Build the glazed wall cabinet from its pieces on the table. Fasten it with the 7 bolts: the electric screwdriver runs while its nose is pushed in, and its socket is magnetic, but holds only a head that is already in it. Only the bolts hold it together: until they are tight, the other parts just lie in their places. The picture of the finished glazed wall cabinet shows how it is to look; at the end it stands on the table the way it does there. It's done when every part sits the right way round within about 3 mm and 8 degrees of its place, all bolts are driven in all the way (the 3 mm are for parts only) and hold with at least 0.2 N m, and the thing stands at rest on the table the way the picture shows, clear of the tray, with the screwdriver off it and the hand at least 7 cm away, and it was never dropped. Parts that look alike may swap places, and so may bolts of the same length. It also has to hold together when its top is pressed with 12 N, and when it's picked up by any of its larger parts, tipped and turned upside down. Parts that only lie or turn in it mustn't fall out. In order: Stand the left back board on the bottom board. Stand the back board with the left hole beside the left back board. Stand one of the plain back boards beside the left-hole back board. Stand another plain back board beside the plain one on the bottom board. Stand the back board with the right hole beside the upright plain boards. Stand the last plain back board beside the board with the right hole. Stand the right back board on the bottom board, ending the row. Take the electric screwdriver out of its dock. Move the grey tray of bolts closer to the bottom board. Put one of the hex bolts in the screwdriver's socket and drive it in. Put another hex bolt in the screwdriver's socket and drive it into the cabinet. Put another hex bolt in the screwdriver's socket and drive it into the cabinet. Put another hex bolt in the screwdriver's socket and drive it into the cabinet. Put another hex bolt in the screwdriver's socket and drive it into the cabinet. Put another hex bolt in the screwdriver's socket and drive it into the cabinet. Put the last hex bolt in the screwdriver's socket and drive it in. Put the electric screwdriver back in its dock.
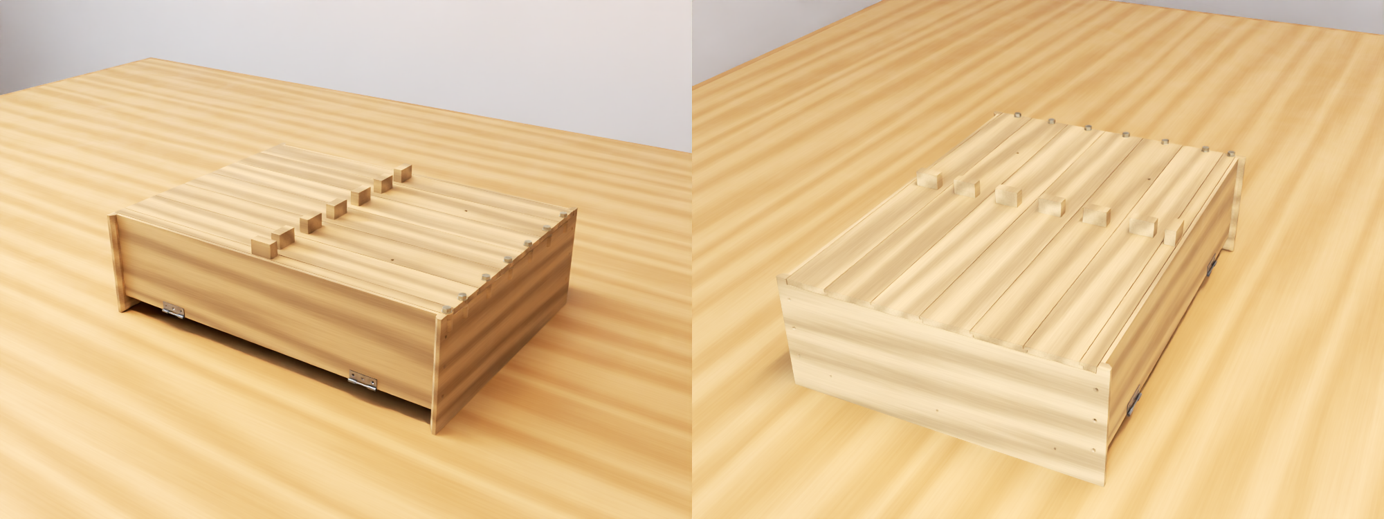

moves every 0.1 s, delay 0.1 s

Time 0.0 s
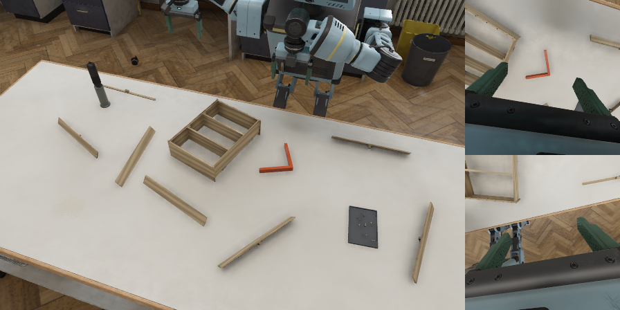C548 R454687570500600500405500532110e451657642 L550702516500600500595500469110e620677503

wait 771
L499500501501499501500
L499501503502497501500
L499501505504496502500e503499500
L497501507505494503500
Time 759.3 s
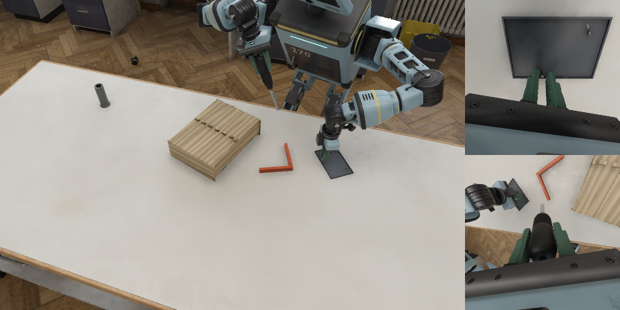C548 R527696521535591476409539513036e476681595 L588774487500600500501500400013e661695493

L500498501500530500503
L501499501500529500500
L501498500500529500495
L501498500500530500500e500498500
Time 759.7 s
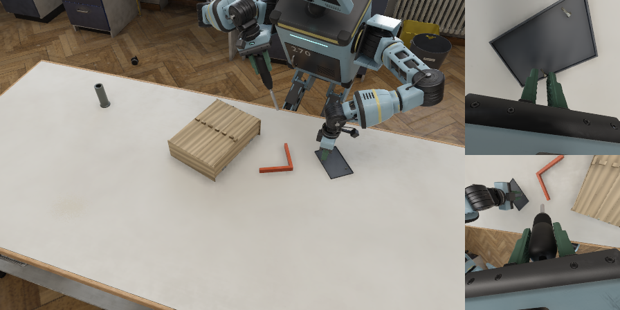C548 R527696521535591476409539513036e476680595 L589774487500600500457500410016e662694494

L500499500500530500500
L500499500500529500500
L500499501500529500500
L500498501500530500500e501498500
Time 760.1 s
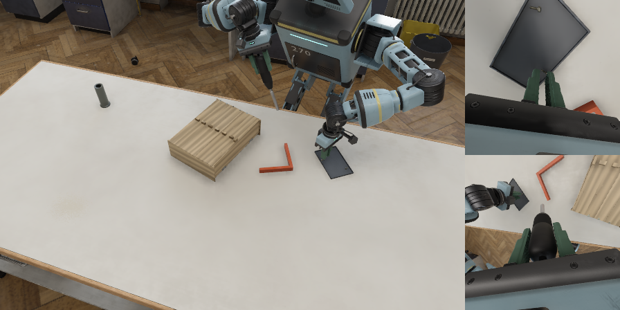C548 R527696521535591476409539513036e476680595 L589773487501600500422501437011e662694494

L501498500500530500503
L501498500500529500500
L501499500500529500500
L500498500500529500496e501498500
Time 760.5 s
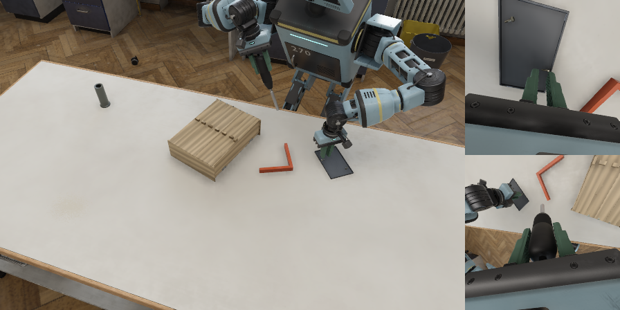C548 R527696521535591476409539513036e476680595 L589772488501600500403501478014e662694494

L500498500500529500500
L500498501500530500500
L500499501500530500500
L500499500500529500500e500498500
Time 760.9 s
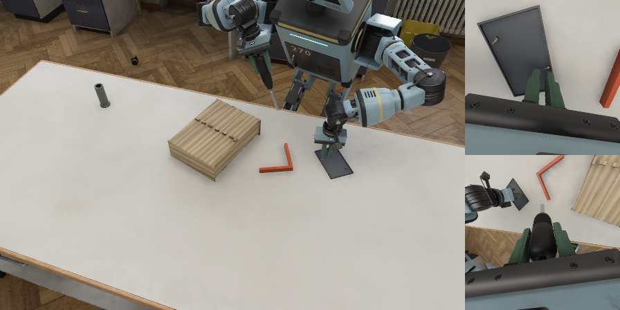C548 R527696521535591476409539513036e476680595 L589772488501600500403501522010e662694494

Re501503499 L501499500500529500500
L500498500500529500500e501499500
L501498500500529500503
L499496499500526501500
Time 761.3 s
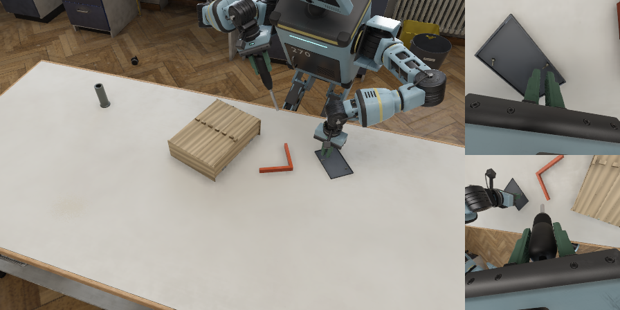C548 R527696521535591477409539513036e476681595 L590772488501600500422501562010e663695494

L501500501500522500496
L500499500500518500500
L500500500500514500500
L500500500500510500500e499497500
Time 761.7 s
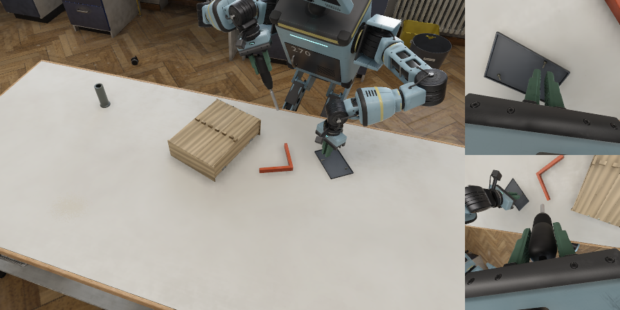C548 R527696521535591476409539513036e476680595 L589770488500600500448501585009e663694494

Re501503499 L500500501500507500500
L500500500500504500500e499498500
L501500500500502500500
L499497499500502501500
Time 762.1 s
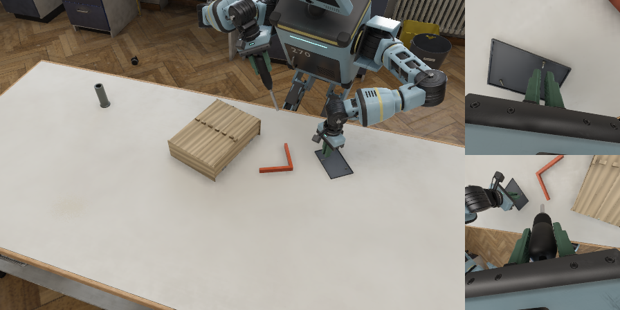C548 R527696521535591477409539513036e476681595 L590771488501600500458500591009e663695494

hold
hold
hold
hold
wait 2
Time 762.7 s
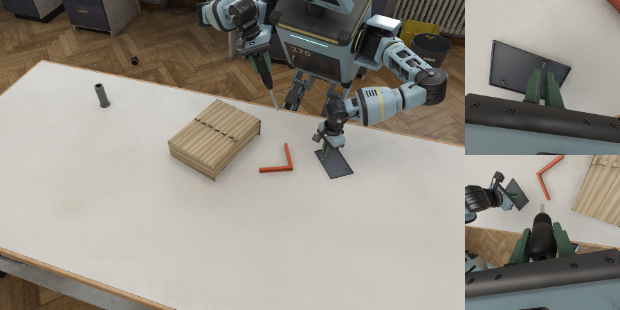C548 R527696521535591476409539513036e476680595 L589770488500600500460500592009e663694494

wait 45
L500506500
L500514500500499500500
L501516500
L501515500
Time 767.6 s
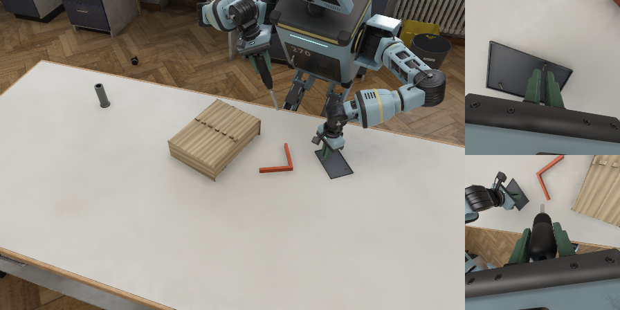C548 R527696521535591476409539513036e476680595 L590774488500600500459500591009e663695494

L500511500500499500500
L500507501
L500504501
hold
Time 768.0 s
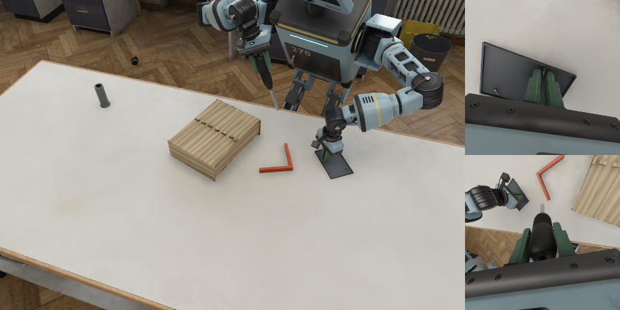C548 R527696521535591476409539513036e476680595 L590778488500600500458500591009e662697493

L500501500
L500501500499500500491
hold
hold
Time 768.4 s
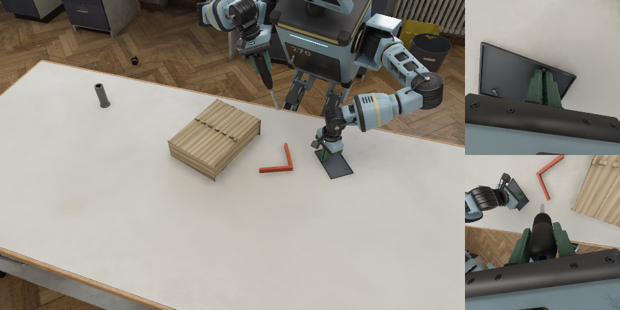C548 R527695521535591476409539513036e476680595 L590779488500600499458501591002e662698493

hold
hold
hold
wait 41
L500495500
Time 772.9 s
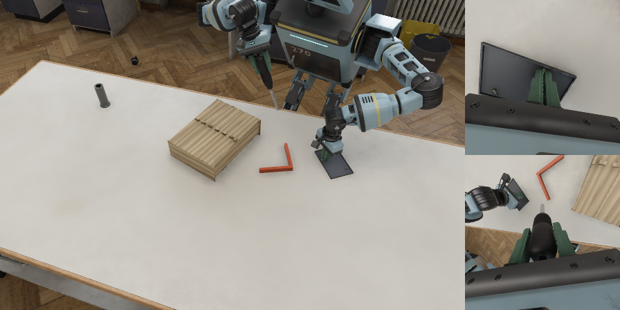C548 R527695521535591476409539513036e476680595 L590779488500600499458501591001e662698493

L500489500500499500500
L498483502502490501500
L495481503503480502500e503491502
Re500500500 L492484503504473504500
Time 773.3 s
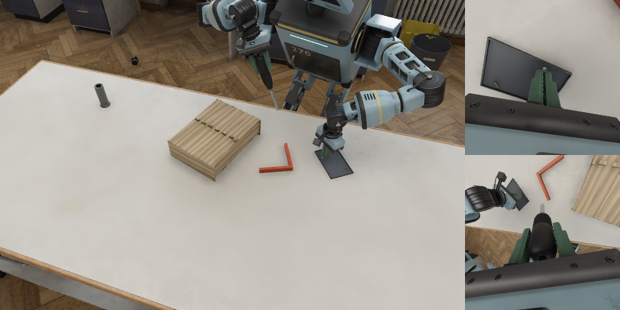C548 R528696521535591476409539513036e476680595 L589773489499600501449499586001e663696494

L491491503504470504500e502497501
Re501503499 L493496505505469503500
L491494504505470503500e501496500
L494498506507470502500
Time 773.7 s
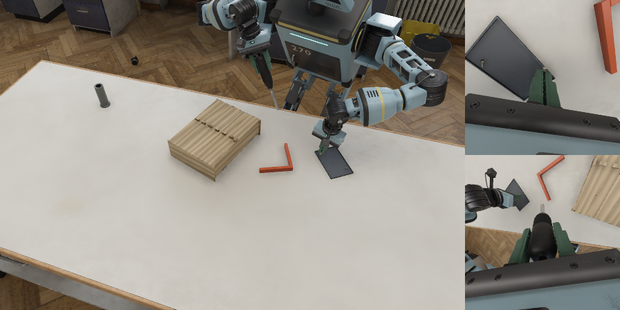C548 R527696521535591476409538513036e476679595 L585770490492600506417491554001e664695494

L491493503507470503500
L492497504508469502500
L492496505508469501500e500498500
L492495505509470500500
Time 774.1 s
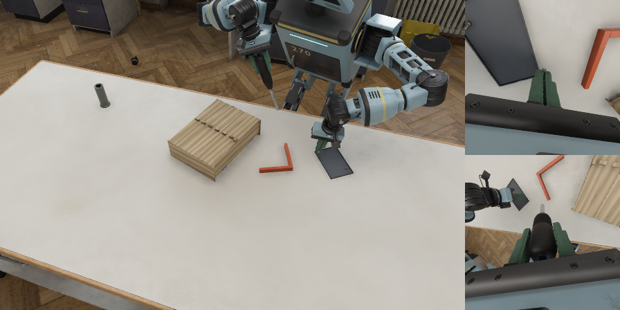C548 R528695521535591476409539513036e476680595 L582767492485598511402484510001e665695494

L492495505509471500500
L492496504510470500500e501499500
L492495504510470500500
L492495504510471500500
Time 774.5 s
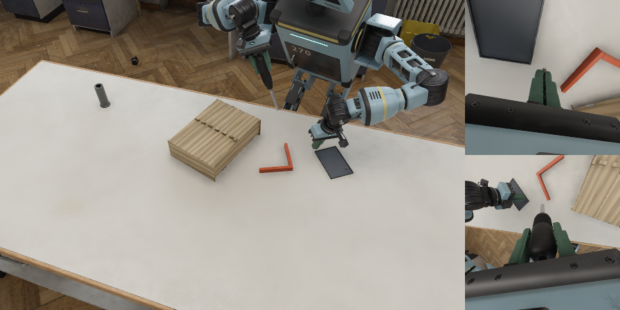C548 R527696521535591476409539513036e476680595 L578765494479596517408486463001e664695494

L493496504511471499500
L492495504512471499500e501498500
L492495505512471499500
L492495505512471498500
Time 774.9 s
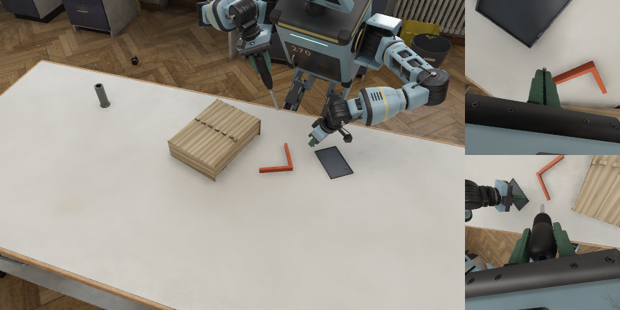C548 R527696521535591476409539513036e476680595 L575763496471593522433497426001e665694494

L493495504512471498500
L492495503513472498500e501496501
Re500501499 L493495504514472498500
L492495504514472497500e499497500
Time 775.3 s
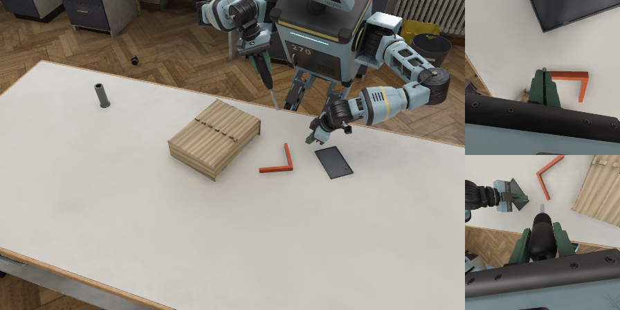C548 R528695521535591476409539513036e476679595 L571760497464590525471515405001e665694495

L493496505515473496500
L491492504516474496500
L492497505517474496500
L492496504517474496500e498497500
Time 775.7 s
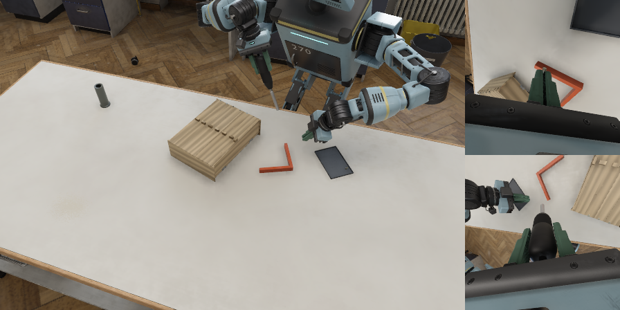C548 R527696521535591476409539513036e476680595 L568759499458586529512538408001e665693494

Re501502500 L492495504518474495500
L492495504518475494500e497497500
Re501503499 L493496505518476494500
L491492504518476494500e497494500
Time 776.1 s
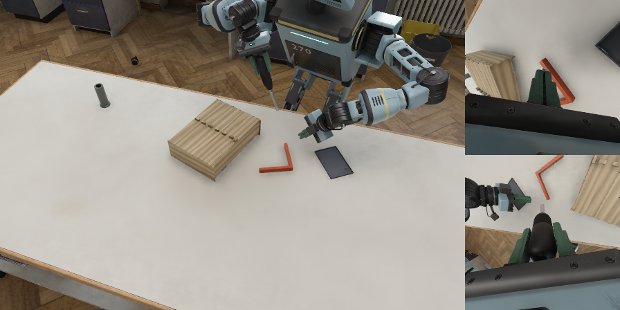C548 R528695521535591476409539513036e476680595 L564756501452581534548557433001e664693494

Re501504499 L494498505519476493500
L491492503519476494500e498493501
Re501503499 L494497505520476493500
L491493503519477494500e498493501
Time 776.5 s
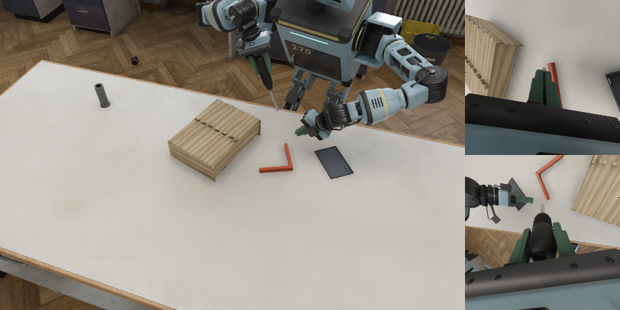C548 R528695521535591476409539513036e476680595 L560754503446575538572565473001e663692494

L493498505521477493500
L491492503520477493500e500501500
Re500497501 L493495504521478492500
L493496504522479492500e500506499
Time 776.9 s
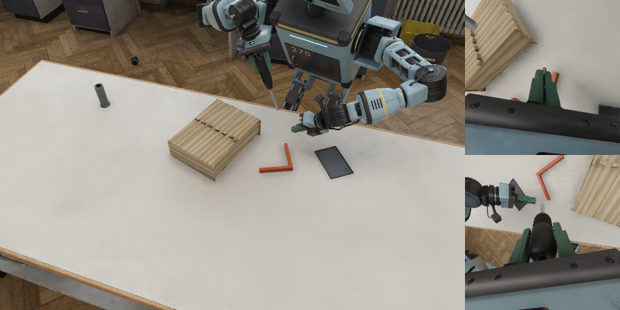C548 R527696521535591476409539513036e476681595 L557752504441569540580557520001e662691494

L492495503522480492500e500509499
Re500500501 L493496504522480492500e501510499
L493494503522480492500
L494494502520483493500e500506499
